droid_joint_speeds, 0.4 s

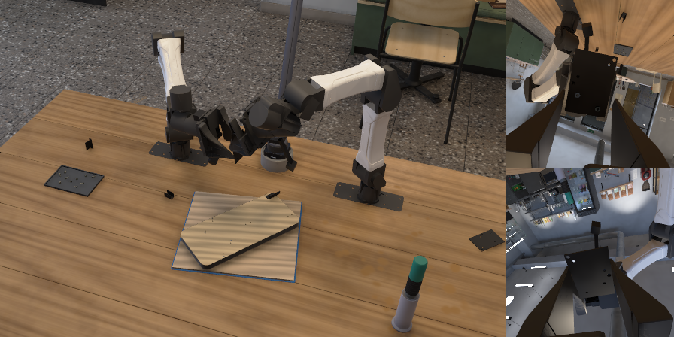R joints 32 -37 161 -44 49 13, 249 -41 223, 28 95 14, -96 27 10, 51. L joints 40 2 86 55 33 -43, 258 -27 261, -28 -85 -44, 96 -27 -9, 63. Camera 1355 363 1150, -73 -24 -64, -32 95 1

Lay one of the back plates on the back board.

[0.00, 0.00, 0.00, 0.00, 0.00, 0.00, 0.46, 0.01, 0.01, 0.00, -0.02, 0.00, 0.01, 0.17]
